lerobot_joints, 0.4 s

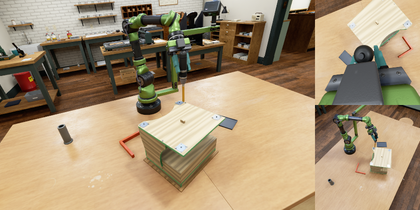R joints -29 -16 -5 107 -39 72 16, 352 82 1121, 54 -6 -84, -13 -99 -2, 36. Camera 957 -238 1350, -83 26 -50, 35 93 -9
{"j1.pos": -28.7, "j2.pos": -15.9, "j3.pos": -5.2, "j4.pos": 106.7, "j5.pos": -39.2, "j6.pos": 71.9, "j7.pos": 16.0, "grip.pos": 38}

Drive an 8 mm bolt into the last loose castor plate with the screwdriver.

{"j1.pos": -28.7, "j2.pos": -15.8, "j3.pos": -5.1, "j4.pos": 107.7, "j5.pos": -39.3, "j6.pos": 70.9, "j7.pos": 16.8, "grip.pos": 28}
